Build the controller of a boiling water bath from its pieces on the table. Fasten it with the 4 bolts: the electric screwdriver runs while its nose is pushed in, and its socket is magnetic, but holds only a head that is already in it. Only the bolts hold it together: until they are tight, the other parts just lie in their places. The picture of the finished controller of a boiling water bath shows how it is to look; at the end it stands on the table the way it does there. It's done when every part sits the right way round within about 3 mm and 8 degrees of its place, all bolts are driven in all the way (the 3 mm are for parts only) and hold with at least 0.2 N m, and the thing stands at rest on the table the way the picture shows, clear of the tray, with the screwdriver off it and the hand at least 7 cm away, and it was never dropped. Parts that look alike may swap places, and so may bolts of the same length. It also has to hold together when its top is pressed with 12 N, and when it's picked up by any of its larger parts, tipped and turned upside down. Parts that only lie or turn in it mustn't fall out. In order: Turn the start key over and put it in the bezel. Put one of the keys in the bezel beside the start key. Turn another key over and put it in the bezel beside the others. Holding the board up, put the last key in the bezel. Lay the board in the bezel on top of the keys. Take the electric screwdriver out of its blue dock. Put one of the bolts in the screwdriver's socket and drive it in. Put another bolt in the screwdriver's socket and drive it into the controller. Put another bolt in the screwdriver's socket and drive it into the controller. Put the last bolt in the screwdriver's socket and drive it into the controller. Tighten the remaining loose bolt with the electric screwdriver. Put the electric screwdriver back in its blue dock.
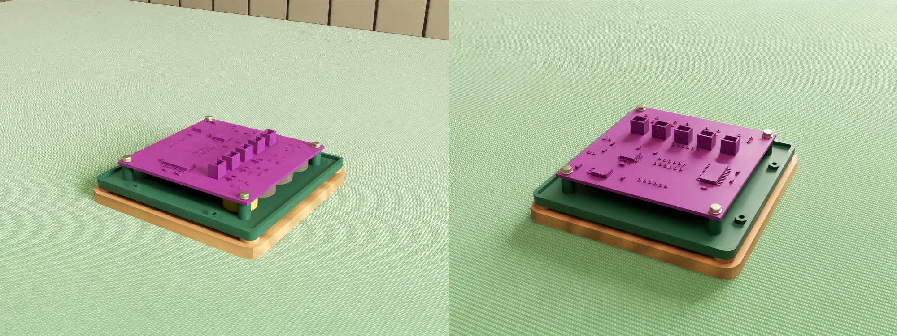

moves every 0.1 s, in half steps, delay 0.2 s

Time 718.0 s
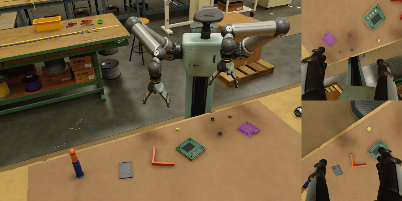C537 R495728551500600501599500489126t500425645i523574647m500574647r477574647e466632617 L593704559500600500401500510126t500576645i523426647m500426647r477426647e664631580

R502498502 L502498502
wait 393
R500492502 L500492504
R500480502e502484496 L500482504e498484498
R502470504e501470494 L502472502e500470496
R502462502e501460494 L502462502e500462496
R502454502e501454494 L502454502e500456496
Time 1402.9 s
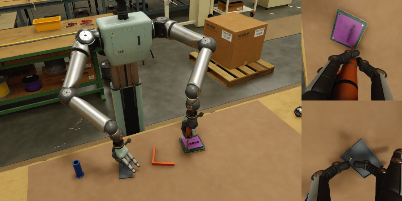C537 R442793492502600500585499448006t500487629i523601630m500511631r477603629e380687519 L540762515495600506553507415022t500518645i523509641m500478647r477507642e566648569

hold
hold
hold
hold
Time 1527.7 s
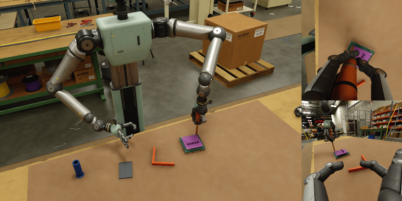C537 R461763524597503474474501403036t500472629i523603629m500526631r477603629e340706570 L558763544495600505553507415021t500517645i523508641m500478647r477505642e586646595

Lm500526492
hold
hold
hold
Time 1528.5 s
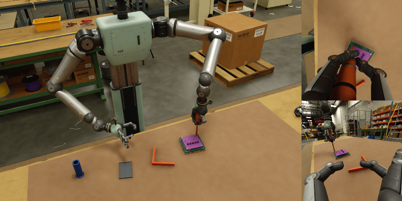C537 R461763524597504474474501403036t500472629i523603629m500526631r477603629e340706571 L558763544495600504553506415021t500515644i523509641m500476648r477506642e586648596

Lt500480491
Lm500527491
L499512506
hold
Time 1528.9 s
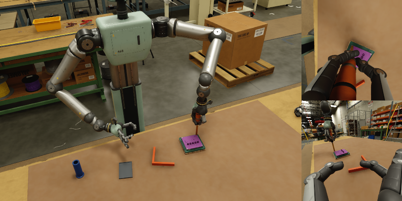C537 R461763524597504474474501403036t500472629i523603629m500526631r477603629e340706570 L558764544495600504553506415021t500515644i523509641m500476648r477506642e586648596

hold
hold
hold
hold
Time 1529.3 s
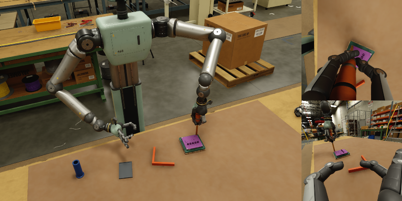C537 R461763524597504474474501403036t500472629i523603629m500526631r477603629e340706570 L558764544495600504553506415021t500515644i523509641m500476648r477506642e586648596

Lm500528491
hold
Lr500500499
Lt500481491
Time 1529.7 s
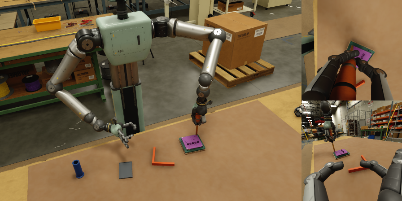C537 R461763524597504474474501403036t500472629i523603629m500526631r477603629e340706570 L558764544495600504553506415021t500515644i523509641m500476648r477506642e586648596

hold
L501510506r500500501
hold
hold
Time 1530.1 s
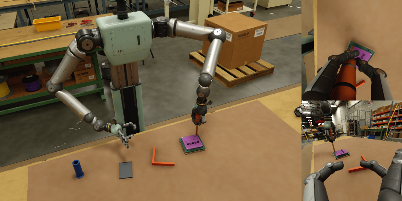C537 R461763524597504474474501403036t500472629i523603629m500526631r477603629e340706571 L558764544495600504553506415021t500515644i523509641m500476648r477506641e586648596

Lm500529490r500499501
Lr500497501
Lm500528489
L497506506r500499500
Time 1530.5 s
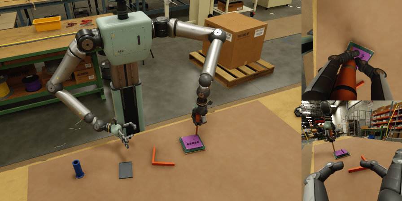C537 R461763524597504474474501403036t500472629i523603629m500526631r477603629e340706570 L559764544495600504553506416021t500515644i523509641m500476649r477507642e586648596

hold
Lr500498501
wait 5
L499504506t500482492
L499496506r500497502
L497492506m500529488
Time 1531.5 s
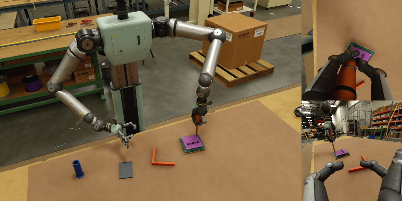C537 R461763524597504474474501403036t500472629i523603629m500526631r477603629e340706571 L559764544495600504553506415021t500515644i523509641m500476649r477507641e586648595

L497490506
L499490506r500498501
Lm500528489
hold
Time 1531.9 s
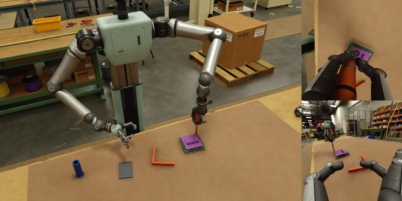C537 R461763524597504474474501403036t500472629i523603629m500526631r477603629e340706571 L559763545495600504553507415021t500515644i523509641m500476649r477506642e587647596

Lm500529488
Lm500530488
hold
Lm500529488
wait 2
Lm500530487
hold
Lt500483493
hold
Lr500497501
L498498502
L498500502
L498502502r500497502
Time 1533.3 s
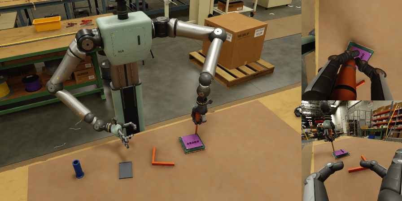C537 R461763524597504474474501403036t500472629i523603629m500526631r477603629e340706571 L559763545494600505553507415021t500515644i523509641m500476649r477506642e587647596

L500502500
hold
L498500502r500498501
Lt500484493
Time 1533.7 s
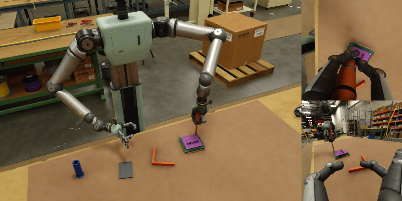C537 R461763524597504474474501403036t500472629i523603629m500526631r477603629e340706571 L559764545495600505553507415021t500515644i523509641m500476649r477506643e586648596

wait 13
Lt500485494
Lr500497502
Lm500531487
hold
hold
hold
hold
hold
hold
hold
hold
hold
hold
hold
hold
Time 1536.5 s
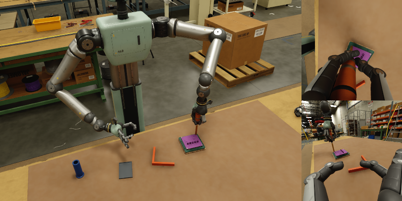C537 R461763524597504474474501403036t500472629i523603629m500526631r477603629e340706571 L558764545495600505553507415021t500515644i523509641m500476649r477506643e586648596

hold
hold
hold
hold
hold
hold
hold
hold
hold
hold
hold
hold
hold
hold
hold
Lr500497501
hold
hold
hold
hold
hold
hold
hold
hold
hold
hold
hold
hold
hold
hold
Lr500496502
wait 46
Lr500495503
hold
Lr500496502
Lr500497501
hold
hold
hold
hold
